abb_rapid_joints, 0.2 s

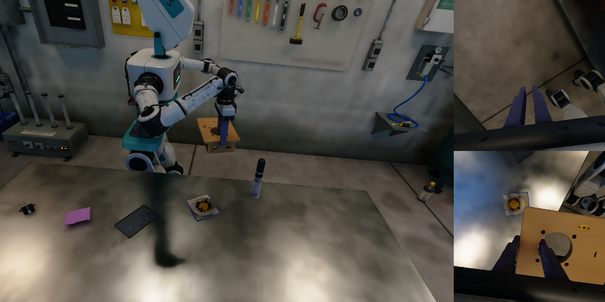R joints 90 74 -64 106 98 -115 19, 389 -400 308, 0 0 -100, -25 97 0, 44. L joints 72 45 -75 109 78 -96 35, 431 189 127, 1 -1 -100, -45 -89 0, 15. Torso joints 362. Base. Camera 361 -1299 855, 5 83 -56, 100 0 9
T_ROB_R: MoveAbsJ [90.5,73.8,-64.2,105.8,97.7,-115.2,19.2], vmax, fine, tool0;
T_ROB_R: g_MoveTo 43.6;
T_ROB_L: MoveAbsJ [71.7,44.8,-74.9,109.2,78.3,-95.5,35.3], vmax, fine, tool0;
T_ROB_L: g_MoveTo 15.0;
Set_torso [362.0];
Set_base [0.0,0.0,0.0];

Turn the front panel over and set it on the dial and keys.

T_ROB_R: MoveAbsJ [90.5,74.0,-64.0,105.5,98.3,-115.2,19.0], vmax, fine, tool0;
T_ROB_R: g_MoveTo 33.6;
T_ROB_L: MoveAbsJ [71.7,44.7,-74.9,109.2,78.3,-95.6,35.1], vmax, fine, tool0;
Set_base [-1.4,0.0,-0.2];
